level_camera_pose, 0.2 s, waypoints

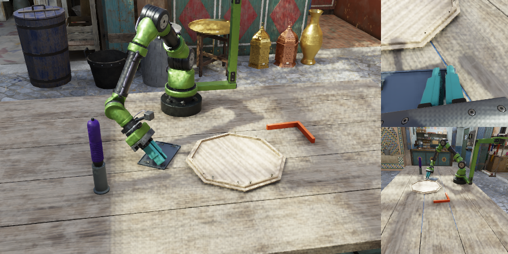R -91 740 1081, 66 71 -26, -26 -10 -96, 11. Camera 1527, 0 50 87, 100 -1 0
R477685520566571474474490404011

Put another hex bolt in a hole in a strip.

R477686520
